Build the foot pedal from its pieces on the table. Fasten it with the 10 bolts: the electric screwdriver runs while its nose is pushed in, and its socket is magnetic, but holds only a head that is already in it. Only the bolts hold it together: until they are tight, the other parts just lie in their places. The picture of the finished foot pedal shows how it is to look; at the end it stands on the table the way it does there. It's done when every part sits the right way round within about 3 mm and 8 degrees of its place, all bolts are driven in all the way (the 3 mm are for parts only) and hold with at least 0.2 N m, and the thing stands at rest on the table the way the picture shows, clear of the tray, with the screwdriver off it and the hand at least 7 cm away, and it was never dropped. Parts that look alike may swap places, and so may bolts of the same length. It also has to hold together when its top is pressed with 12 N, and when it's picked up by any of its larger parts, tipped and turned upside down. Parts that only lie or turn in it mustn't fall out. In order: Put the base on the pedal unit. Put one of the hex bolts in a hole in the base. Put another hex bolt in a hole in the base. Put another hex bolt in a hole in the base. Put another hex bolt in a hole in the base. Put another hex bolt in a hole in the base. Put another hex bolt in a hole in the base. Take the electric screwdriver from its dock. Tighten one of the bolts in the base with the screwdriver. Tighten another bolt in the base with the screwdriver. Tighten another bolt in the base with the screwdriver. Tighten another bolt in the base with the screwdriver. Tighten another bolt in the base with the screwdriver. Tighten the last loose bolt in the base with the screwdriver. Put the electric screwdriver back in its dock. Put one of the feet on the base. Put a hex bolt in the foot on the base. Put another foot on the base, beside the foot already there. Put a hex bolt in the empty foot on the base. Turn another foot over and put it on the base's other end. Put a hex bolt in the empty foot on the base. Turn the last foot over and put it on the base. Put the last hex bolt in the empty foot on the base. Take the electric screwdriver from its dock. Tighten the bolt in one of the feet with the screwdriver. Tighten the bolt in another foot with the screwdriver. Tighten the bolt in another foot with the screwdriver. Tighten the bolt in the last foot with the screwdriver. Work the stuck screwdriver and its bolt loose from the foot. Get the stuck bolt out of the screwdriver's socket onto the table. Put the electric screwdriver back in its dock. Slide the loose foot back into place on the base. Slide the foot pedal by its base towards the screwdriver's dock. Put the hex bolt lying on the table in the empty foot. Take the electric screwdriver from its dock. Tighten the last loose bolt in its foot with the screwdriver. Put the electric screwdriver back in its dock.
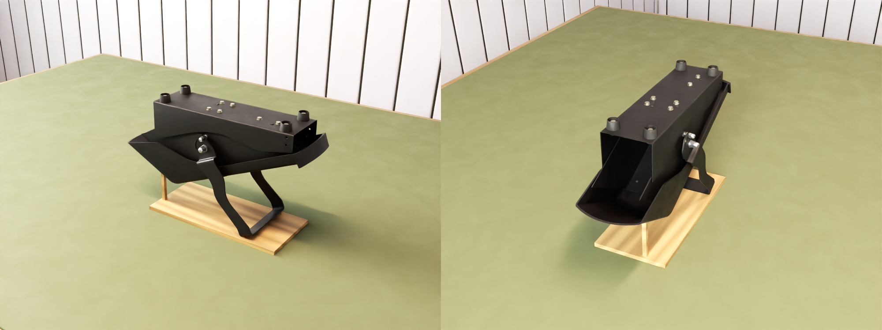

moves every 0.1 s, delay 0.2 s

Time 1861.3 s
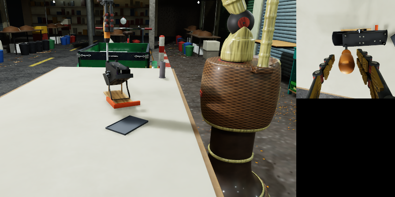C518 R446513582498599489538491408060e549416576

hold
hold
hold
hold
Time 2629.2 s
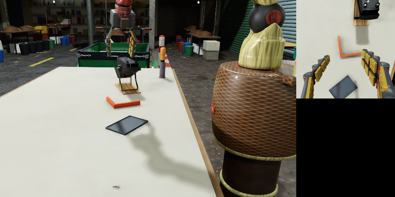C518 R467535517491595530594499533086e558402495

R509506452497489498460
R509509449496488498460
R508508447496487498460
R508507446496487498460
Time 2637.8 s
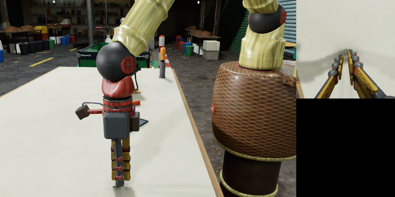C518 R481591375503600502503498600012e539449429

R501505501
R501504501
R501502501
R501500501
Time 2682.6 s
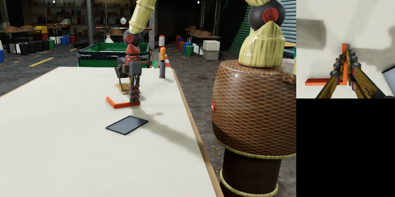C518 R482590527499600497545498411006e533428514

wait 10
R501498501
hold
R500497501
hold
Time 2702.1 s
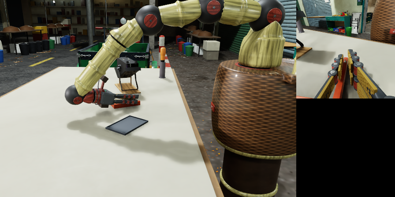C518 R482589526581525553554499416013e502500491

R501502500
R501501500
hold
R502500501500500500500
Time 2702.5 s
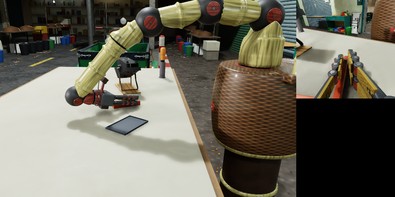C518 R482590526581525553554500416013e502501491

hold
hold
hold
hold
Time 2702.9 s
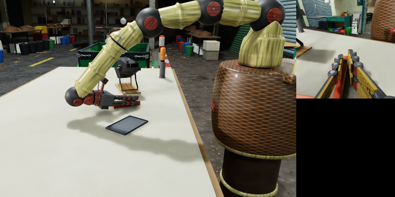C518 R482590526581524553554500416013e502502491

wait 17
R502498500
hold
hold
hold
hold
R502498500500500500487
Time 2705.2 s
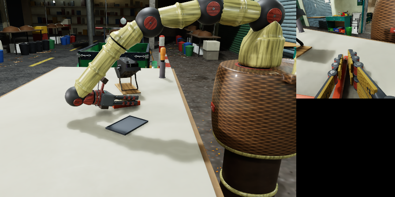C518 R482590526581525553555500416013e502501491

hold
hold
hold
hold
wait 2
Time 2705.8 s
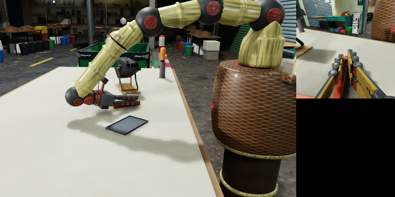C518 R482590527581525553555500416011e502501490

hold
hold
hold
hold
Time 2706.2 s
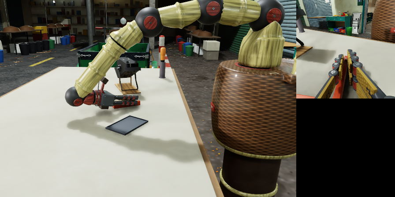C518 R482590527581524553555500416010e502501490

R501499501
hold
hold
hold
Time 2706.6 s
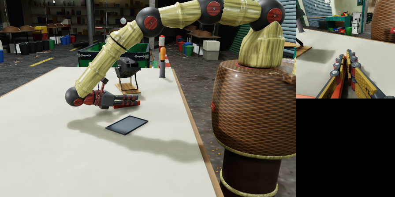C518 R482590526581524553555500416005e502501490

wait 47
R501497501
R502491501499500501500
R501484501498500503500
R500477501496500507500
R498473501493500511500
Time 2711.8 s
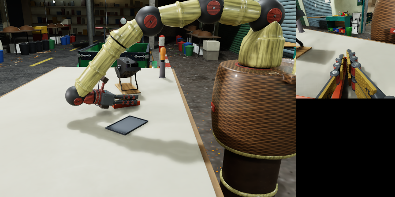C518 R482589526581525553555500416005e502500490

R498469502489500516500
R498466503486501520500
R497464503484501522500
R496463503484501523500
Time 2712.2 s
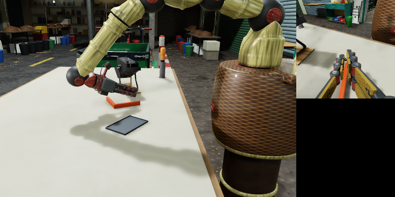C518 R482579527575544550555500417005e504479491

R496463504484500523500
R497463504484500523500
R497463505484500523500
R496462505484501523500
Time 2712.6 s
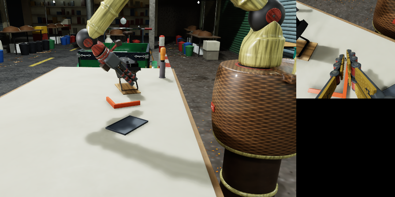C518 R480566528556574537555499417005e515446497

R495460505484501523500
R494457505484501522500
R492454503485500521500
R491453503486500520500
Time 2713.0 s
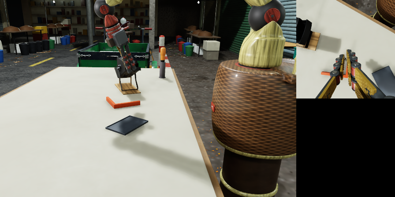C518 R478551529529594519555499417005e535420504

R491456503489500517500
R493464503491500512500
R495477502495500507500
R497489502497500503500
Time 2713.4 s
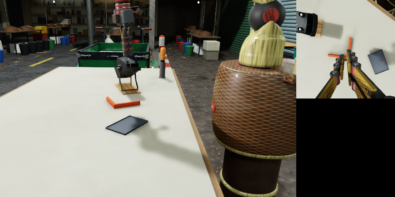C518 R475534530504600502556500417005e554404508

hold
hold
hold
hold
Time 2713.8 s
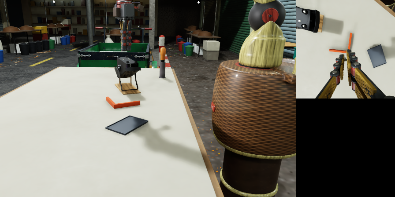C518 R473530531499600498556498417005e558401509

hold
B500497500
B500490500
B500480500
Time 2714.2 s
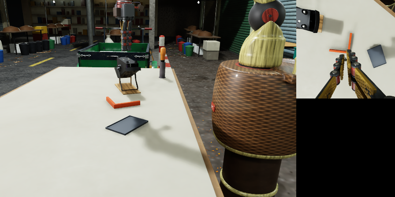C518 R473530531499600498556499417005e559401509

B500470500
B500460499
B500451499
B500443499
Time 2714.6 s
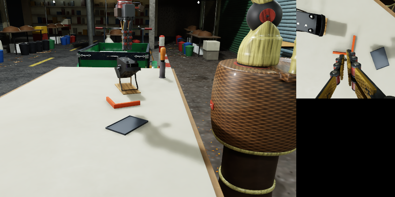C518 R473530539499600498556499417005e559401516

B500436499
B500431499
B501428499
B501426499
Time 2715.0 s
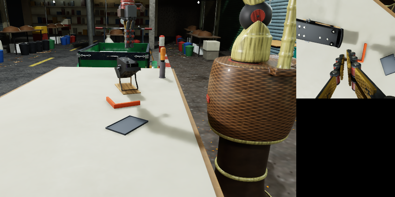C518 R475530563499600498555499417005e560401538

B500426498
B500427498
B500431499
B500435499
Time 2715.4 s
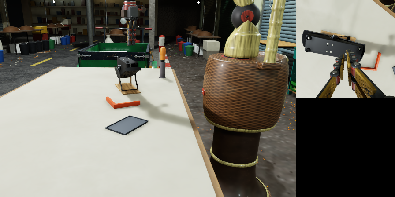C518 R476531593499600498555498417005e561401567

B500442499
B500449499
B500458499
B500467499
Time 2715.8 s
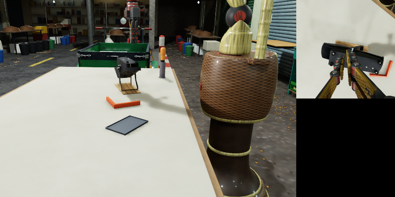C518 R478530619499600497555498416005e563401593

R501498498 B500478500
B500488500
hold
hold
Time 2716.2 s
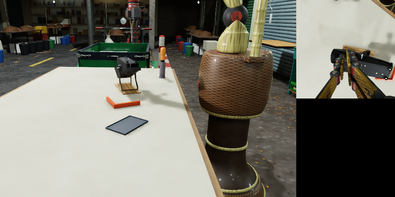C518 R478530631499600497555498416005e564401607

hold
hold
hold
hold
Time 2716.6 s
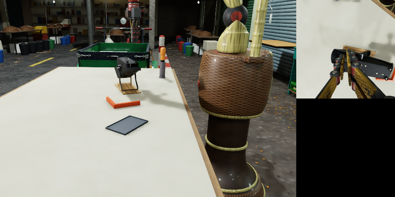C518 R478530631499600498555499416005e564401608

hold
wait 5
R501497500
R500494499
R497491497
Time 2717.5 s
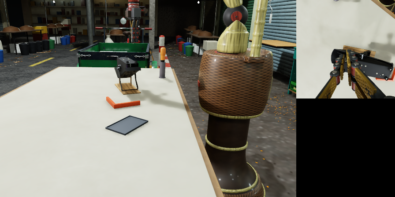C518 R478530631499600498555499416005e564401608

R492492494
R484497490499500500500
R475507486498501500500
R469515482
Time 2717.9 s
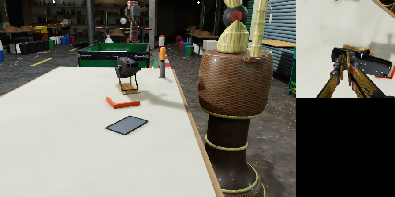C518 R477528630499600498555499416005e564401608

R467522480498501501500
R469524481
R475524483498501501500
R482521488
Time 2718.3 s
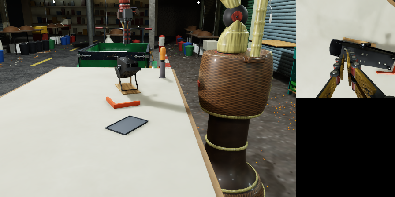C518 R465534623500600496554496416005e553408607

R489517493
R495511497499500502500
hold
hold
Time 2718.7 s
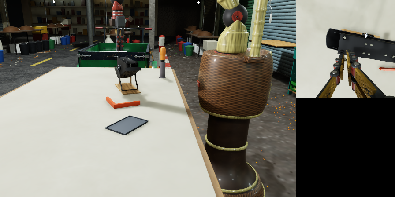C518 R456543618500600494553495415005e544415606

R501498500
hold
hold
hold
